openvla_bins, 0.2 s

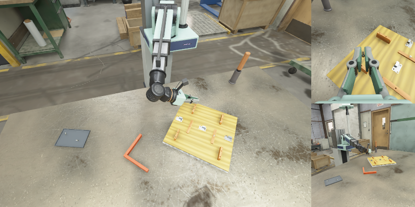R 206 -18 730, 91 14 39, 20 68 -70, 6. Base. Camera 670, -1 -64 -77

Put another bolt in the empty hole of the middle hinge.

130 136 127 87 103 121 10 128 128 128
